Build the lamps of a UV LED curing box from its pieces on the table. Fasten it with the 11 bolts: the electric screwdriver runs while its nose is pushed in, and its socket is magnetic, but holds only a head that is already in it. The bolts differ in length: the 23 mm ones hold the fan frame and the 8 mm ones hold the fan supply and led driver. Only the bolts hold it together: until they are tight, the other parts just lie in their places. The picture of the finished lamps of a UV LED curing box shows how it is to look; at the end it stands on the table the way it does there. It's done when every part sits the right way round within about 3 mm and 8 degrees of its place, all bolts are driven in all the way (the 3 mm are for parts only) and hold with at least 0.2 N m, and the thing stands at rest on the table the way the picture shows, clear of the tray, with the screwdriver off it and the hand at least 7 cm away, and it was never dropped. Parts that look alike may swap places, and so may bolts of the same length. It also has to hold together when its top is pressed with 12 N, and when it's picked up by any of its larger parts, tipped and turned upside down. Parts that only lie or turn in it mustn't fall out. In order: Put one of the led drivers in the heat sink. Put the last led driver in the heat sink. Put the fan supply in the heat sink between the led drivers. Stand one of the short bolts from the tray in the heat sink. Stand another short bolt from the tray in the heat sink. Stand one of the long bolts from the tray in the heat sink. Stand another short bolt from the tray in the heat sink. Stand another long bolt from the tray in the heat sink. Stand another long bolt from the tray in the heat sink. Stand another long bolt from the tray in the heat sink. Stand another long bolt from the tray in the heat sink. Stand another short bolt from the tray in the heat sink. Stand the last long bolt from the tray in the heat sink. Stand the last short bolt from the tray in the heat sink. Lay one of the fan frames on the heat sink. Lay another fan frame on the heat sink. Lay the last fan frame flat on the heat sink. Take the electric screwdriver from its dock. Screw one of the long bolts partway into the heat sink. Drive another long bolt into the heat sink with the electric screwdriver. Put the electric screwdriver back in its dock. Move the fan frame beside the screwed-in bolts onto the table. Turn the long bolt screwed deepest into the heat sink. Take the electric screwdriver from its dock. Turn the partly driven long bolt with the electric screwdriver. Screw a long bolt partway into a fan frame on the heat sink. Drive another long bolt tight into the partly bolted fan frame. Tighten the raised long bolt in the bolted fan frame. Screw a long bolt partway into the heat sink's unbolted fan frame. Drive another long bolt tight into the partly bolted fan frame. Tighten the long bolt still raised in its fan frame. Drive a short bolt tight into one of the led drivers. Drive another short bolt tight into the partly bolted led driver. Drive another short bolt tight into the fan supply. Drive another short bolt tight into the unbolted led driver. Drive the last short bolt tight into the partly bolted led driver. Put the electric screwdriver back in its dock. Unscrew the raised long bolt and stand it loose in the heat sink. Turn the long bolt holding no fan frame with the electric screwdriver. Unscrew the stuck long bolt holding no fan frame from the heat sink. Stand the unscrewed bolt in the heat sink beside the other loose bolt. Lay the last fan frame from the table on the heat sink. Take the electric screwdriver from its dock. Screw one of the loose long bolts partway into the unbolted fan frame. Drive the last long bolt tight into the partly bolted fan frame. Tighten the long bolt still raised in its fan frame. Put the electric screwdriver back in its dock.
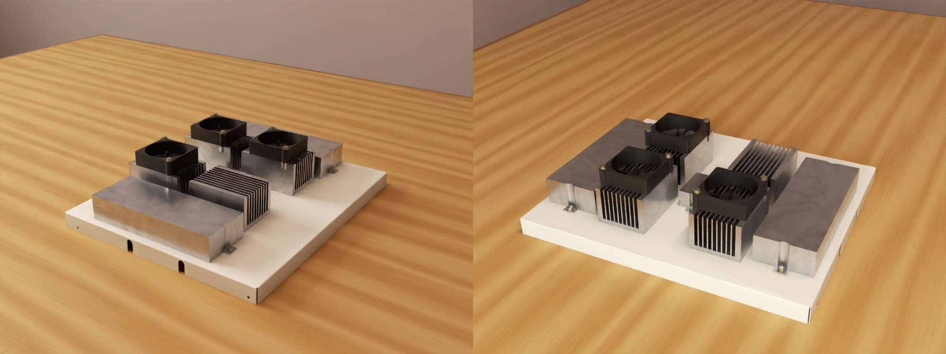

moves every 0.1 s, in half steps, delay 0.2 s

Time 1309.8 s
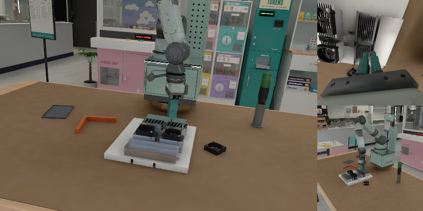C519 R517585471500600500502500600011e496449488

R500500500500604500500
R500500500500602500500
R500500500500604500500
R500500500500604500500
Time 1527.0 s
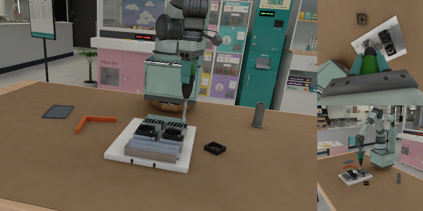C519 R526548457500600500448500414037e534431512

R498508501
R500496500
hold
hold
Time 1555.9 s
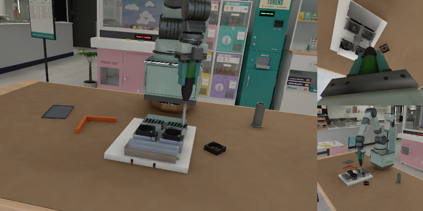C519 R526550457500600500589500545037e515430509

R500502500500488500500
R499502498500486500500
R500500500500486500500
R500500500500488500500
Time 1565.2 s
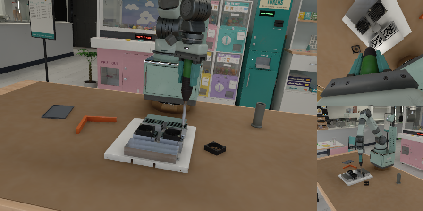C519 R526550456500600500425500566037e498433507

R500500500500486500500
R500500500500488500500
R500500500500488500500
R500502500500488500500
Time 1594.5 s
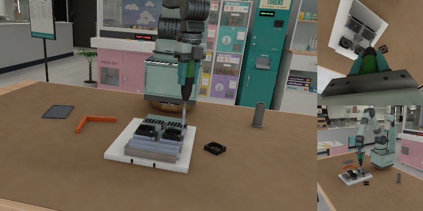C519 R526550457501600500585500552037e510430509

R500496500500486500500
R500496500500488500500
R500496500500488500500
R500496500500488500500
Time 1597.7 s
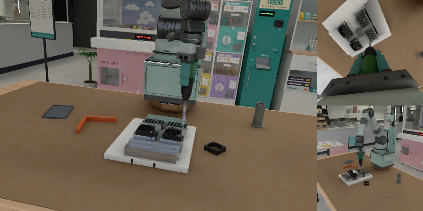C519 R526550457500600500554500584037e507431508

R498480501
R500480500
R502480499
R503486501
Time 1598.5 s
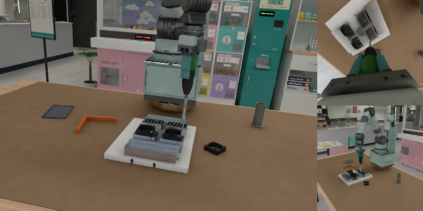C519 R526544456500600500554500584037e507429512

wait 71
R500498500
R500502500
R500506500
R501508502
R501508502
R501510502
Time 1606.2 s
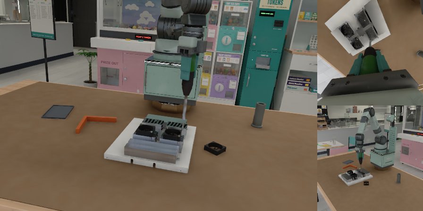C519 R526546457500600500554500584037e507429511

R500508500
R500508500
R500506500
R500508500
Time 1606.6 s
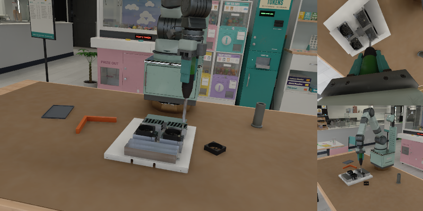C519 R526548457500600500554500584037e507430510

R500506500
R500506500
R500498500
hold
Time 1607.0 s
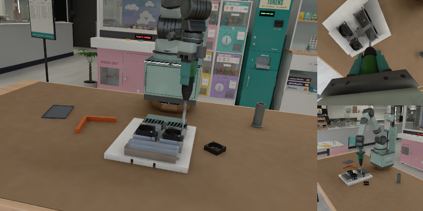C519 R526549457500600500554500584037e507431509

hold
hold
hold
hold
hold
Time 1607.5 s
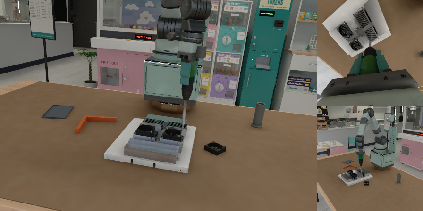C519 R526549457500600500554500584037e507431509

hold
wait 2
R499500498
hold
R498500497
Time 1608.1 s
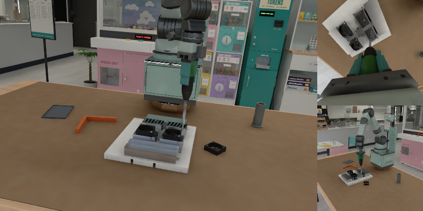C519 R526549457500600500554500584037e507431509

hold
hold
R500498500
R501500502
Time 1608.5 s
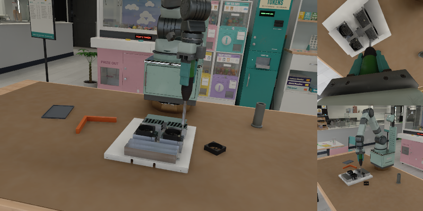C519 R526550456500600501554499584037e507431508

hold
R503500501
hold
hold
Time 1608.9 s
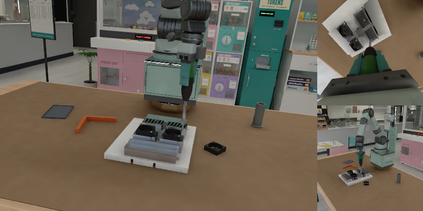C519 R526550457500600500554500584037e507431508

hold
hold
hold
hold
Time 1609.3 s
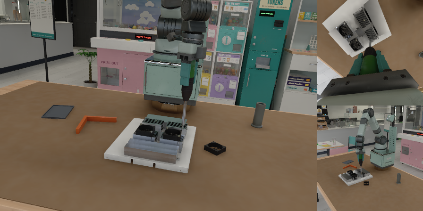C519 R526550457499600500554500584037e507431508

hold
hold
hold
hold
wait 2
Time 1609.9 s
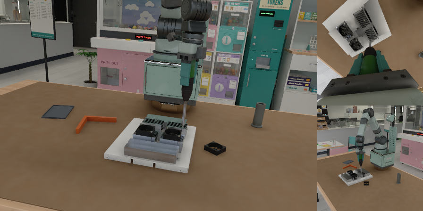C519 R526550457499600500554500584037e507431508

hold
hold
hold
hold
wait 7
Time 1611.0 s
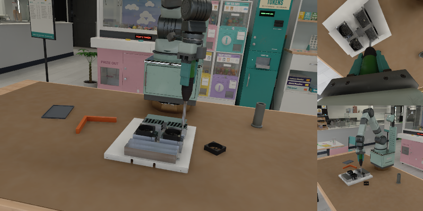C519 R526550457499600500554500584037e507431508

hold
hold
hold
hold
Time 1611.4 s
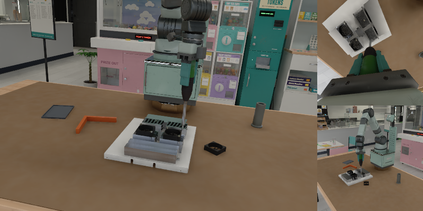C519 R526550457499600500554500584037e507431508

hold
hold
hold
R500502500499498498500
R500500500499496498500
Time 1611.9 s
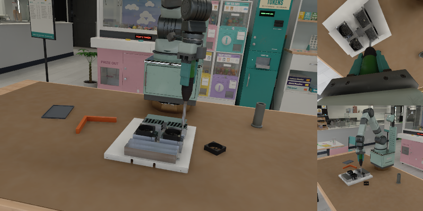C519 R526550457499600500554500584037e507431508

R500500500499494498500
R502500499500492500500
R502500499500490500500
R500500500499488498500
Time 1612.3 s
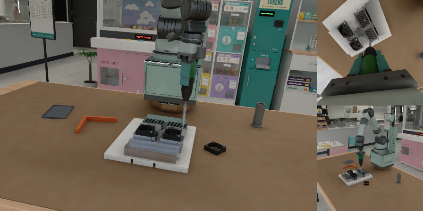C519 R526550457500600500551500586037e507431508

R500500500501488497500
R500500500500488500500
R502498499500488500500
R500500500499488498500
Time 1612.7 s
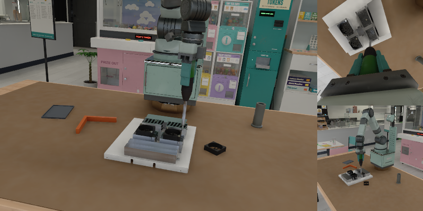C519 R526550457500600500544500590037e506431508

R500500500501488497500
R502500499500488500500
R502498499500488500500
R500500500499488498500
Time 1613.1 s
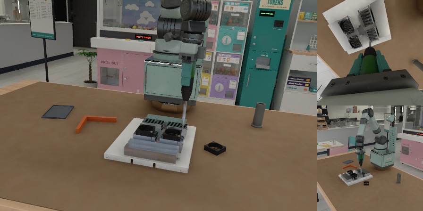C519 R526550457500600500536500593037e505431508

R500500500499488498500
R500500500500486500500
R502498499500486500500
R500500500499488498500
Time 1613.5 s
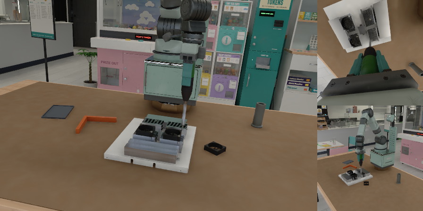C519 R526550457499600500528500596037e505431508

R500500500500488500500
R500500500499488498500
R500498500500488500500
R502500499500488500500
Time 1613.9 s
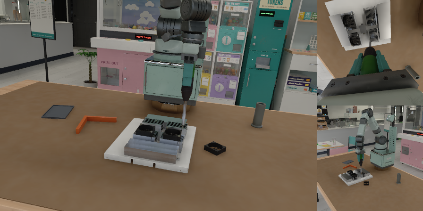C519 R526550457499600500519500598037e504432508

R502500499500488500500
R500500500499488498500
R500498500499488498500
R500500500499488498500
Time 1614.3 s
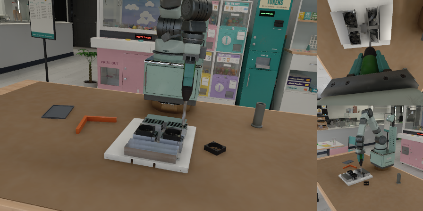C519 R526550456499600500510500599037e503432508

R502500499500488500500
R500500500500488500500
R500498500500488500500
R500498500499488498500
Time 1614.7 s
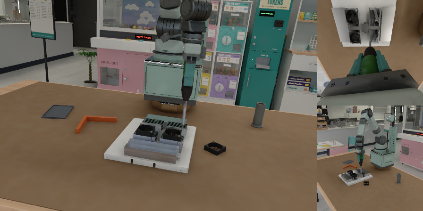C519 R526550456499600500502500600037e503432507

R500500500500488500500
R502500499500488500500
R500500500500488500500
R500500500501488497500
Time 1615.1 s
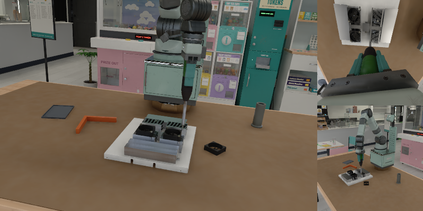C519 R526550457499600500493500600037e502432507

R500500500501488497500
R502498499500486500500
R502500499500486500500
R500500500500488500500
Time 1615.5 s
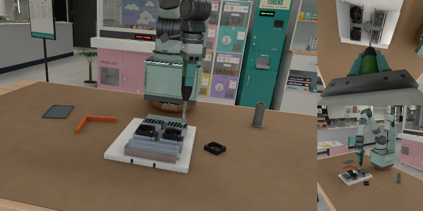C519 R526550456500600500485500599037e501432507

R500500500499488498500
R500500500499488498500
R500498500500488500500
R502500499500488500500
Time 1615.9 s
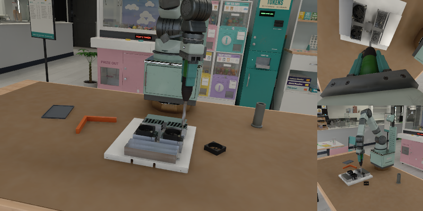C519 R526550456500600500475500597037e500433507

R502500499500488500500
R500500500500488500500
R500498500499490498500
R500498500499492498500
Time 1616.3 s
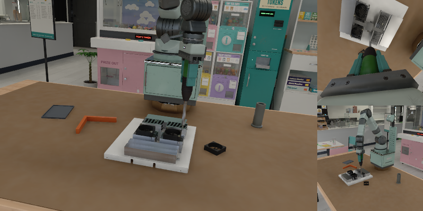C519 R526550456499600500467500595037e499433507

R500500500500494500500
R502500499500494500500
hold
R500500500
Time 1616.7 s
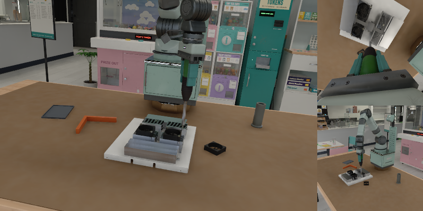C519 R526550456499600500462500593037e499433507

hold
hold
Re516496501
hold
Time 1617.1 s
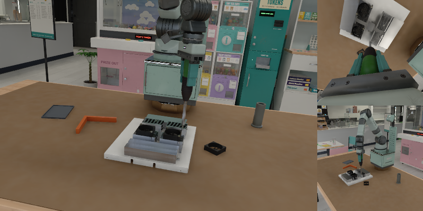C519 R526550456500600500461500592037e499433507

R500500500500498500500
hold
R500498500499494498500
R500500500500492500500
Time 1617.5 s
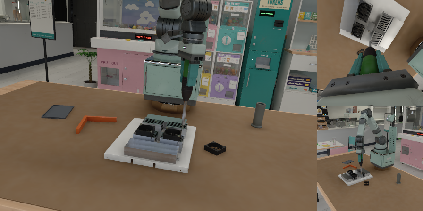C519 R526550456500600500461500592037e501432507

R502500499500490500500
R502500499500488500500
R500498500500488500500
R500500500499488498500
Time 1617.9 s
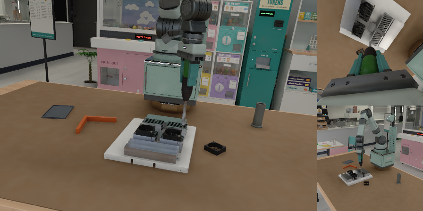C519 R526550456499600500454500589037e500433507

R500500500499488498500
R502500499500488500500
R502498499500488500500
R500500500499488498500
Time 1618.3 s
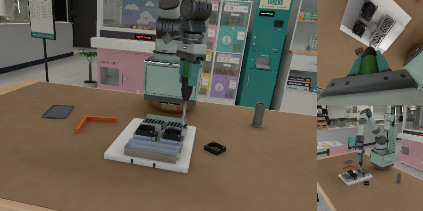C519 R526550456499600500447500585037e499433507

R500500500499488498500
R500498500500488500500
R502500499500486500500
R500500500502488499500
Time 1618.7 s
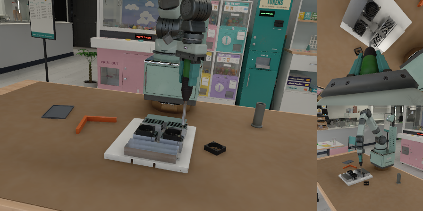C519 R526550456499600500440500580037e498433507

R500500500499488498500
R500498500499488498500
R500500500500488500500
R502500499500488500500
